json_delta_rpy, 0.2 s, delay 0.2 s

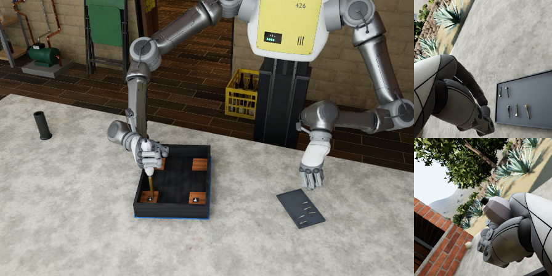R 722 -227 213, -13 99 4, 99 12 4, 0, tips 23 66 114, 22 45 69, 6 44 69, -11 40 64. L 599 196 91, 14 32 -94, -95 32 -3, 0, tips 18 -43 122, 20 -59 124, 7 -47 78, -11 -43 70. Base. Camera 1455 126 863, -77 -25 -59, -32 95 0

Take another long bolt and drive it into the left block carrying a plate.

{"left": {"position": {"x": -0.3, "y": 2.2, "z": -5.2}, "rotation": {"roll": -4.7, "pitch": 0.4, "yaw": 12.8}}}
